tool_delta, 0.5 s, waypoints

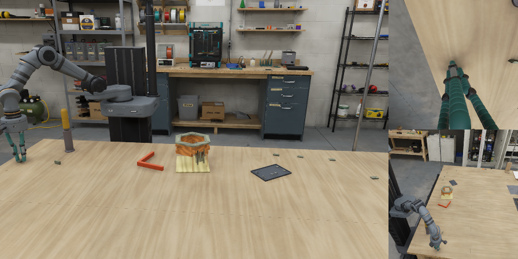R -799 577 1234, 0 100 0, 88 0 47, 19. Base. Camera 595, 0 33 94, 100 0 0

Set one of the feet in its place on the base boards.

R500499376500500500494
